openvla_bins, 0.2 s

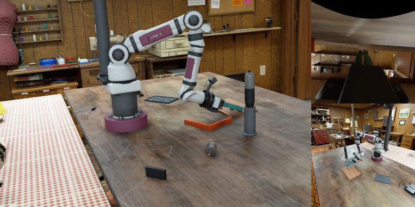R 342 18 1541, 90 22 37, -32 -23 92, 6. Camera 450, -7 -97 -25

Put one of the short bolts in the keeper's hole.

127 127 128 128 128 128 26
